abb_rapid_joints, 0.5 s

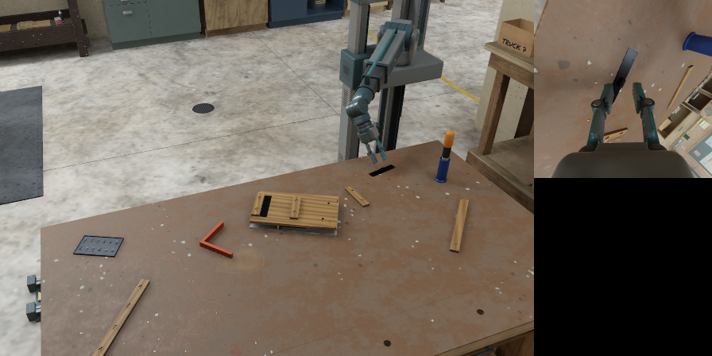R joints 48 76 58 55 36 -70 -10, 540 -355 48, 52 25 -82, 59 59 55, 32. Torso joints 640. Base. Camera 2097 -1420 1209, -78 28 -56, 35 94 -2
MoveAbsJ [48.1,76.3,58.0,54.8,36.1,-69.7,-10.3], vmax, fine, tool0;
g_MoveTo 32.1;
Set_torso [640.4];
Set_base [0.0,0.0,0.0];

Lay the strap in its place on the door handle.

MoveAbsJ [43.9,79.7,71.4,68.2,23.7,-76.9,-21.2], vmax, fine, tool0;
Set_base [-0.1,-0.2,0.0];
